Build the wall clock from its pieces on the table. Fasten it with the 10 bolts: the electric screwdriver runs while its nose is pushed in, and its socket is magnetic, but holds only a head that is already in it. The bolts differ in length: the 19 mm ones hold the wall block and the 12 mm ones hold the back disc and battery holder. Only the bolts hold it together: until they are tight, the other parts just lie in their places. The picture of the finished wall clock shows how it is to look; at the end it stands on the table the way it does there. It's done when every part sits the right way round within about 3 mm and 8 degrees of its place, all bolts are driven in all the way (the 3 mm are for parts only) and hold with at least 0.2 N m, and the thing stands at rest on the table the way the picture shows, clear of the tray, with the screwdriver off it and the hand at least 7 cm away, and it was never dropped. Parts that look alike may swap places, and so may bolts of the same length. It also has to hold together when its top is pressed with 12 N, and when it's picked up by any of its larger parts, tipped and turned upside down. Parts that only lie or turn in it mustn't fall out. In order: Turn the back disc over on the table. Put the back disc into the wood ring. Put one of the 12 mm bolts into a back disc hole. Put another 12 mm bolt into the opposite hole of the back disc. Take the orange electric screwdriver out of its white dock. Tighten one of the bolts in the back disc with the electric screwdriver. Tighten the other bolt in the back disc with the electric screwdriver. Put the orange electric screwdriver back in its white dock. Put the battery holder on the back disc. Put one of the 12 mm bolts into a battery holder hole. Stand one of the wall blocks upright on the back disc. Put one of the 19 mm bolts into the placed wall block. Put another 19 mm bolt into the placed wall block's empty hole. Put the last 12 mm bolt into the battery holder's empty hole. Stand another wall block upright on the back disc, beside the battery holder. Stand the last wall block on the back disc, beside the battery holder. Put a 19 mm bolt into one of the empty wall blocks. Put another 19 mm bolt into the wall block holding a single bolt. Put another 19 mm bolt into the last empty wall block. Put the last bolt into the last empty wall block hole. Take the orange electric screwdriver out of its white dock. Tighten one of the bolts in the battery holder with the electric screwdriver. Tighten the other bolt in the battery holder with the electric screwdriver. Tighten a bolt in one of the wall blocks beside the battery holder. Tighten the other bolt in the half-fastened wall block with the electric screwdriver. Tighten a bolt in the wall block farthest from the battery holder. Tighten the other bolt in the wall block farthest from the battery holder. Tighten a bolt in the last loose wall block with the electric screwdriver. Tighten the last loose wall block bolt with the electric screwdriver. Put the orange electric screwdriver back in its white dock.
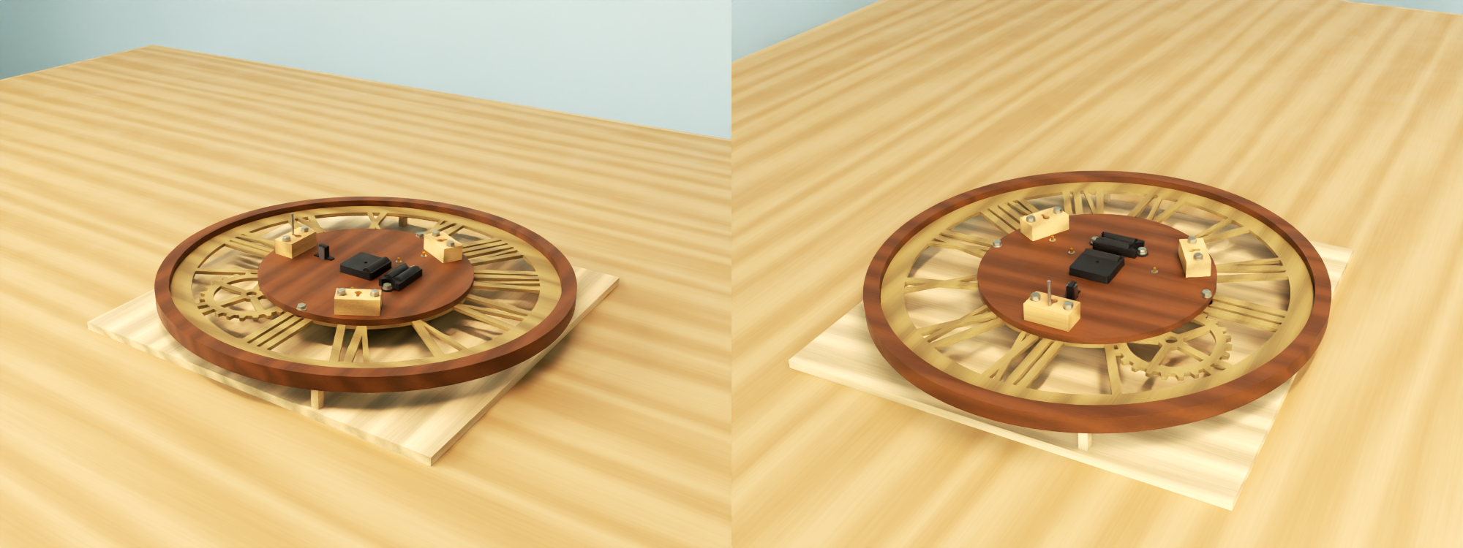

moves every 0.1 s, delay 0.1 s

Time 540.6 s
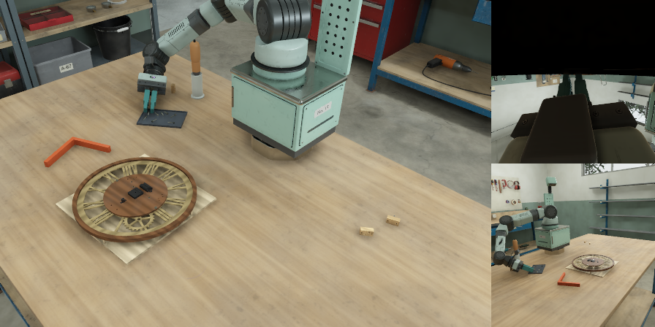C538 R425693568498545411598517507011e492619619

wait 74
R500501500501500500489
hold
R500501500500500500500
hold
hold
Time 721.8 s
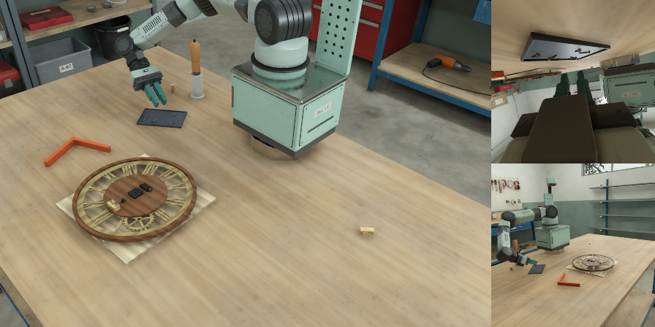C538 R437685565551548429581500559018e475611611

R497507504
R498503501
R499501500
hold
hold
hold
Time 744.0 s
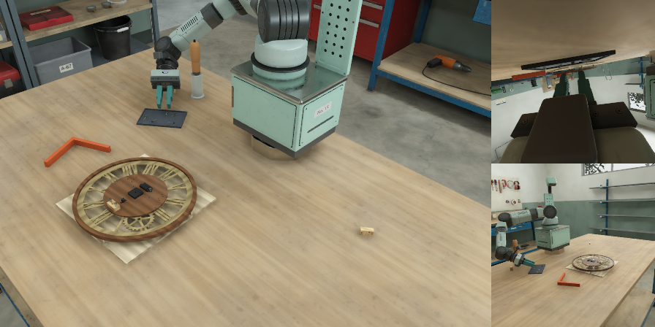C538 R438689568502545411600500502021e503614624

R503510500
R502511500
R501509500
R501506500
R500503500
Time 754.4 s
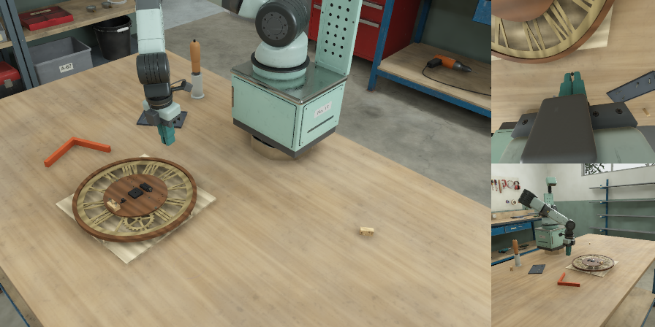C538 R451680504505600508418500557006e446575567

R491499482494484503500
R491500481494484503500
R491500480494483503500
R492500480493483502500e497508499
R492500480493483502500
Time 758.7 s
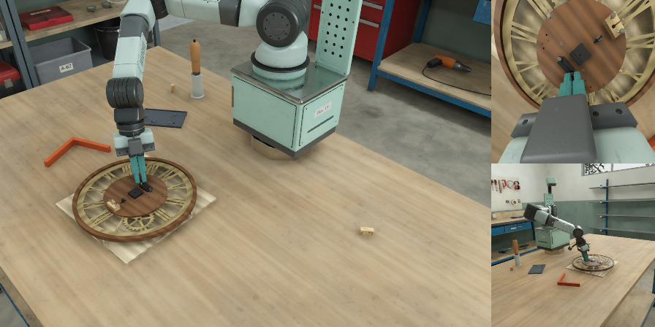C538 R437688472509596473405499468006e440596561

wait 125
R500500500500500500514
R500500500500500500504
hold
hold
hold
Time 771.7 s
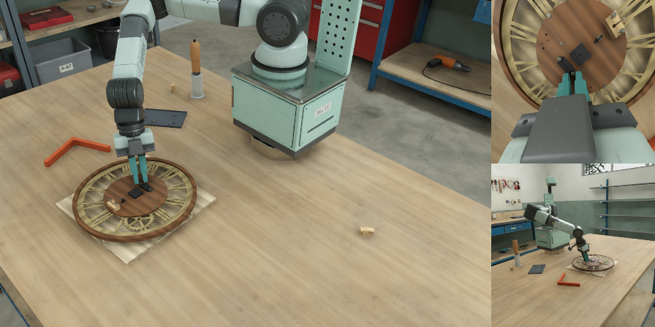C538 R437689472509596473405499468010e440596561

hold
hold
hold
hold
hold
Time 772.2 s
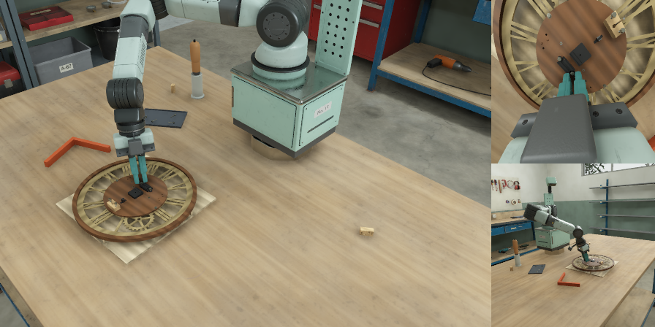C538 R437689472509596473405499468010e440596561

hold
hold
R500499501
R500496503
R501491505500499500500
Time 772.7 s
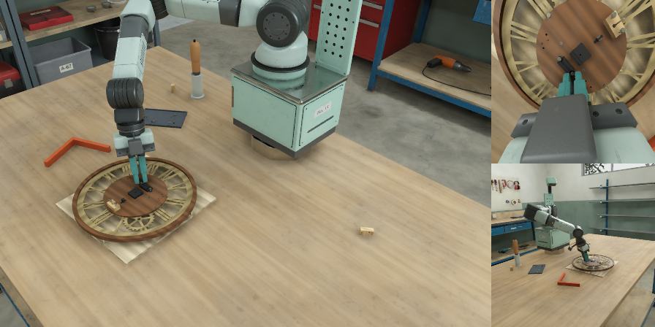C538 R437689472509596473405499468010e440596561

R501487514501496500500
R502485527502493501500
R503487537502491501520e513488530
R503491545502490501500
R503494549503489501500
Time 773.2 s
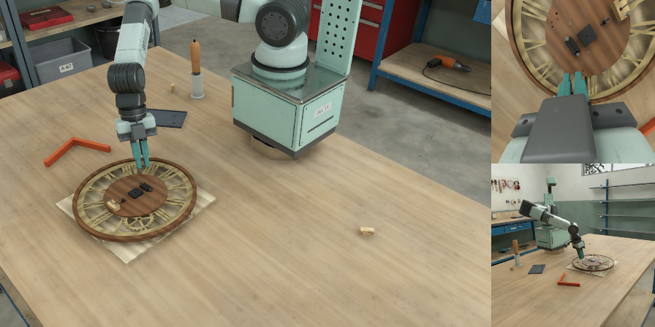C538 R438682483510596476409499459012e444590570

R503496549503488501500e520491532
R502497548503488501500
R502497549503489501500
R503498550503489501500e525493530
R504499550503488502500
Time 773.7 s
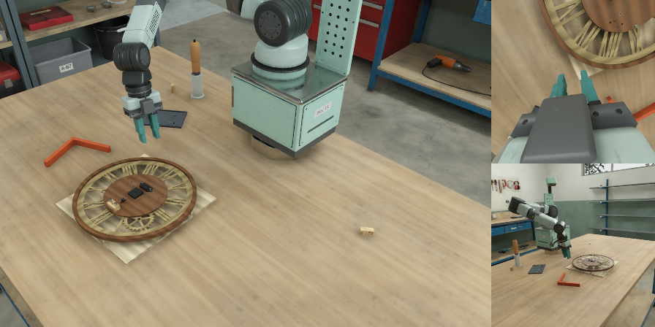C538 R438680510512598482420499441030e455584589

R504499548503488502500
R504499548503489502500e527494525
R503500548503489502500
R503500547502488502500
R502499548502488502500e529494520
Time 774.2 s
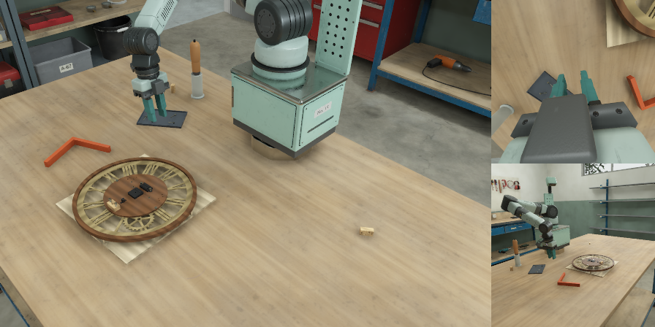C538 R440679537511599490435499424030e470581604

R502500548502489502500
R502501548502489502500
R502501549503488502500e529498516
R502502550502488503500
R502503549502488503500
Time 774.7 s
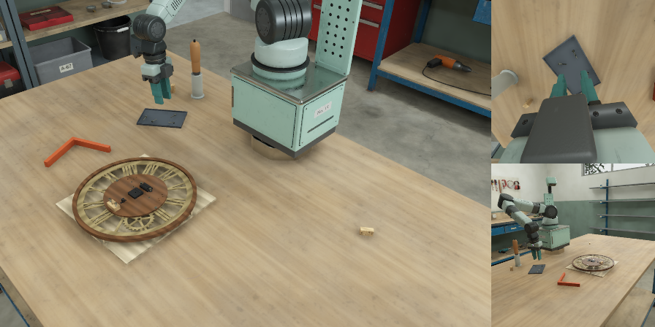C538 R440679564509600495453500412030e486579614

R501504549502488503500
R502505546501489502500e525504510
R503507547501489502500
R502509548502488503500
R502510544501489503500e521511508
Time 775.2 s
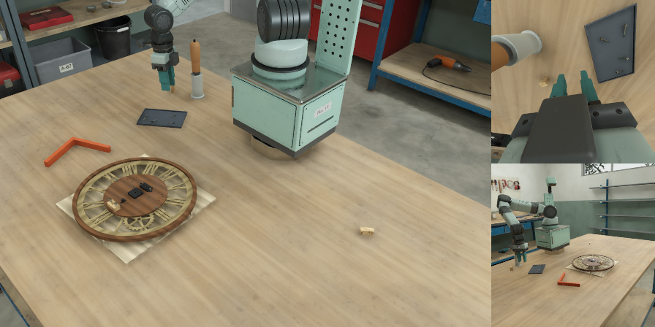C538 R441682590504600498473499404030e500580621

R502511537501491502500
R501510528501494502500
R500507517
R500503507500499501500
hold
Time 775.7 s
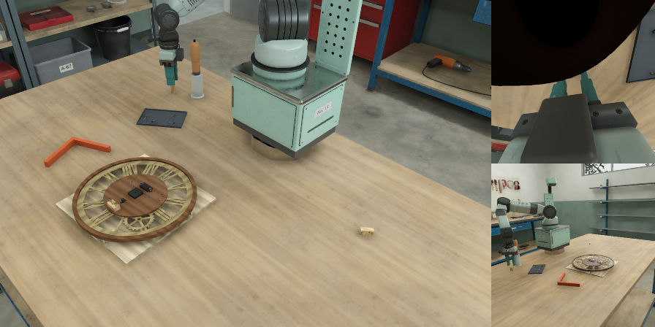C538 R441687607500600499487500401030e507585624

hold
hold
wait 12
R500501500
R500503500500499500500
R500507501
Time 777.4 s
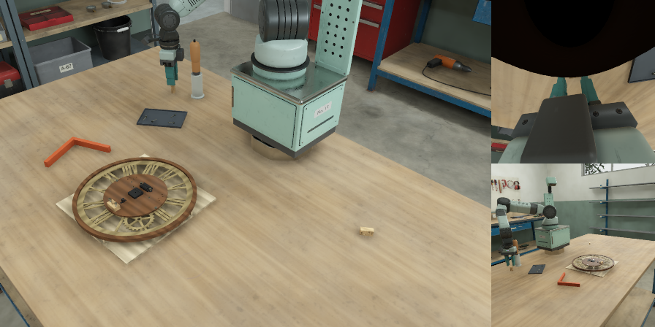C538 R441687608500600499488499401030e508585624

R500511501500499500500
R500513501500498500500e497511501
R499512500
R500508500
R500505500
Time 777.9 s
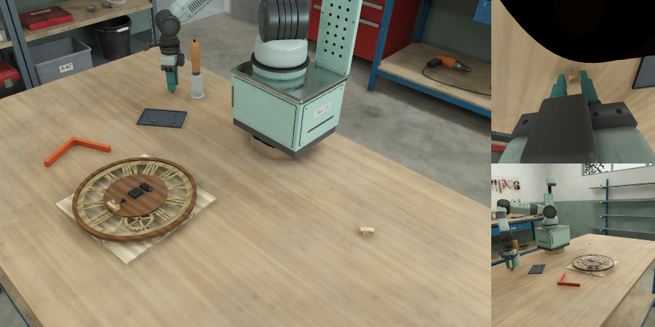C538 R441693609500600499490499400030e506589625

hold
hold
R500500500500500500470
hold
hold
hold
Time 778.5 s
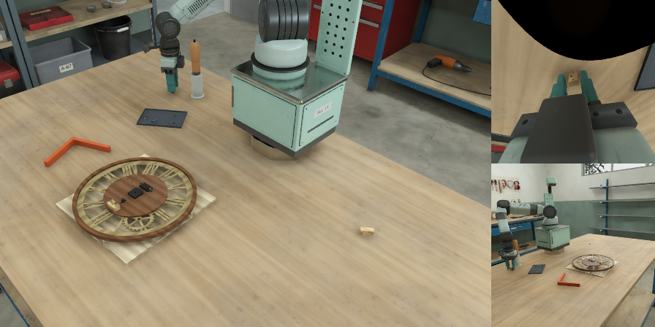C538 R441694609500600499490499400026e506589625

hold
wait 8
R500498500
R498495501
R490490501
R480487502e488499497
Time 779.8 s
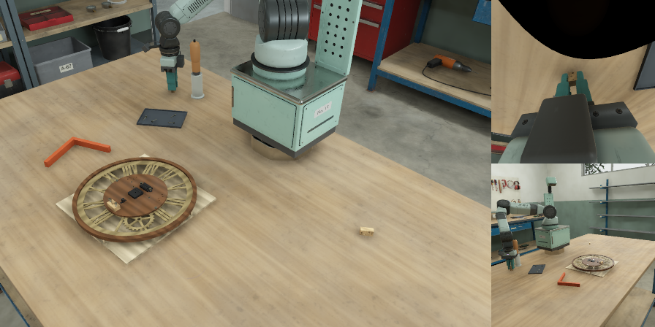C538 R440693609500600499490499400016e506589625

R470489503
R463493503
R459498504e468512491
R458502504501500500500
R464507504
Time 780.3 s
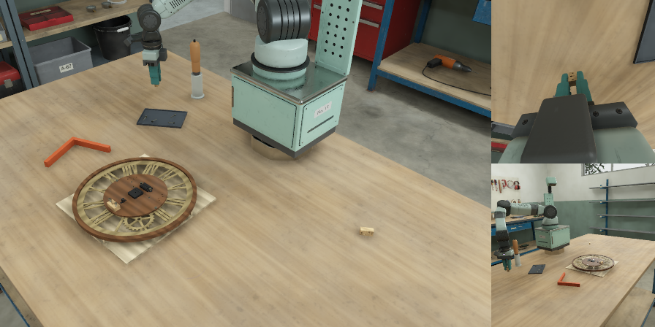C538 R423689610500600499490499400016e494591621

R471510504
R483511503
R492510501
R498506501
R500503500
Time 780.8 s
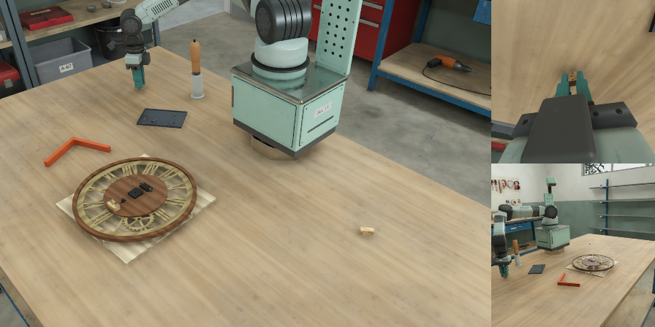C538 R411693611500600500490500400016e483598616

hold
hold
hold
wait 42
R500501501500500500515
R500501501500500500514
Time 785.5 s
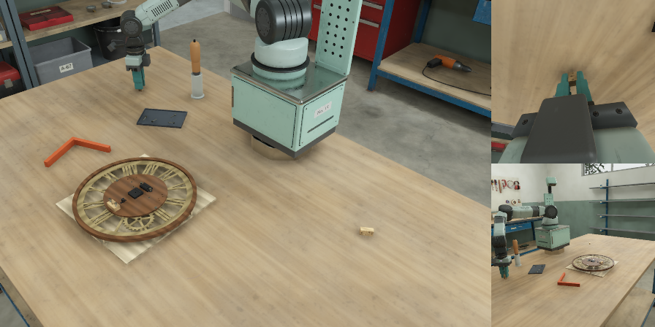C538 R410694611500600500490500400016e483598616

hold
hold
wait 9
R500499500
R500497500e502502501
R499493500500501500500
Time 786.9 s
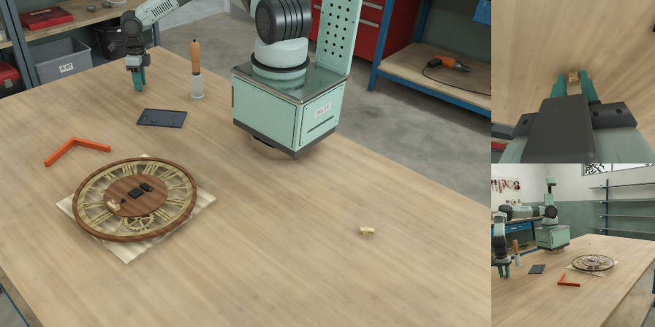C538 R410694611500600500490500400030e483598616

R500490500
R500486501500504499500
R501483500499508498500
R501484499499512498500
R502486499499516498504
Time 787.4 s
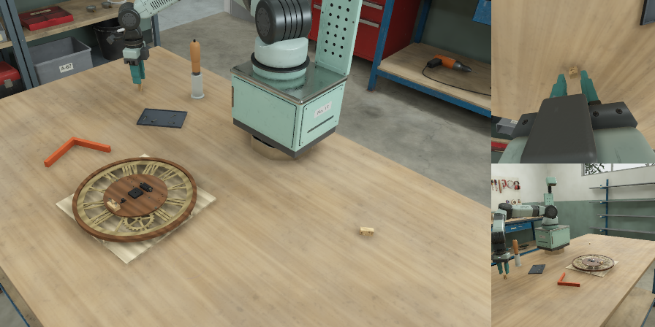C538 R410687611502600499482500402030e483595616

R502489499499517498500
R502492500499517498500e499497499
R501494500499518497500
R501495499499518497500
R501496499499518498500
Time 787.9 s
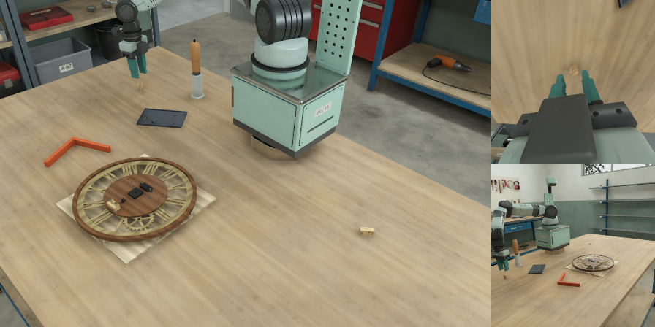C538 R411682611506600497451500413034e483591616

R502497499498517498500
R502497499498517498500e501501501
R501496499498518498500
R501497499498518498500
R501498500498518498500
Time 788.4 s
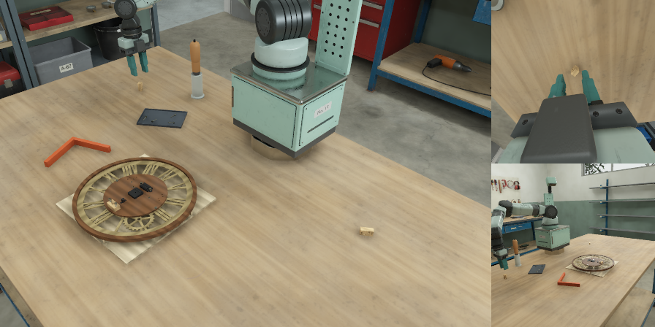C538 R412680610507599491424500434034e483590615

R501498499498517499500
R501498499498517499500
R501498499497517499500e504502503
R501498499497518499500
R501499499498518499500
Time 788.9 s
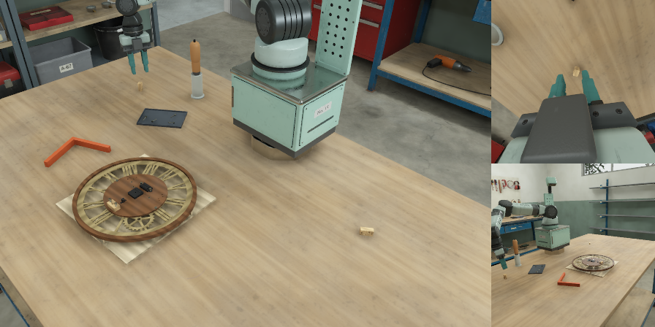C538 R413679610506599484407500462034e484590616

R500499499498518499500
R500499499497517500500
R500499499497517500500
R500499499497517500500e508501504
R500499499497518500500
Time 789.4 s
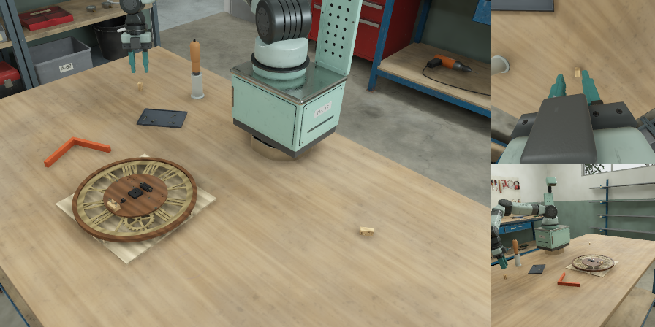C538 R413678609502598479400500492034e486589617

R500500500497518500500
R500500500498517501500
R500500500498517501500
R500500499497518501500
R500500499497518501500
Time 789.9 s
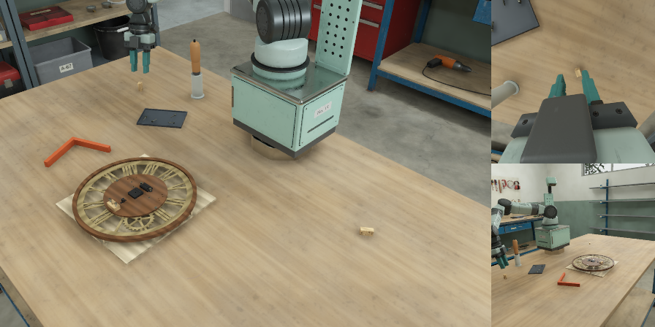C538 R412678609492597475404500528034e490587619

R500500500498518501500e509497503
R499500500498517501500
R499501500497517502500
R500501500497517502500
R500501500498517502500
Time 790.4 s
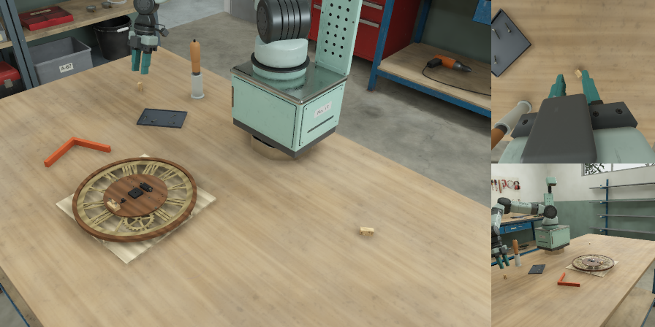C538 R412679609482595475419500559034e495585620

R499500500498518502500
R500501501498518502500
R499502501499517502500
R499502501499517502500e502491498
R499502500498517502500
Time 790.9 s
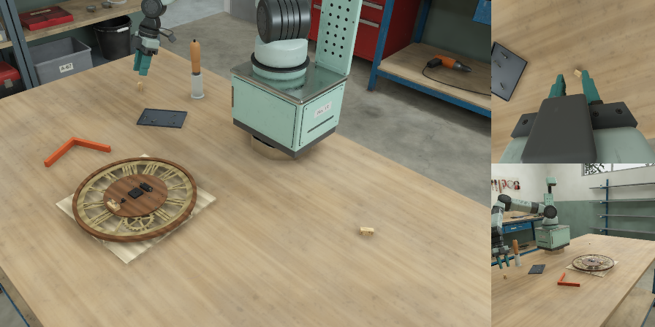C538 R412679609471593480443500582034e497580620

R500502501499518503500
R500503501499517503500
R500503501499517502500
R500504501499518502500
R500504500500517503500
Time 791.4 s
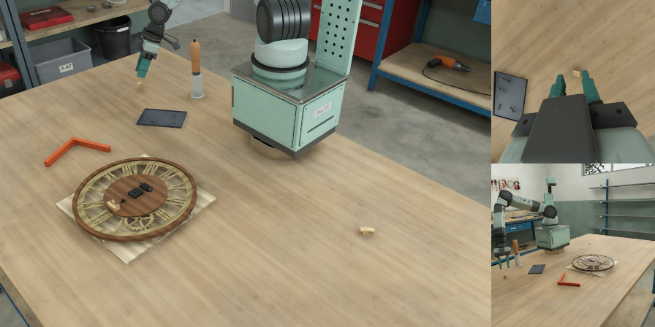C538 R412681610461592489473500596034e495572617

R501506501500517503500
R501508501500517502500
R501509501500515502500
R500509502500513502500
R501507502500509501500
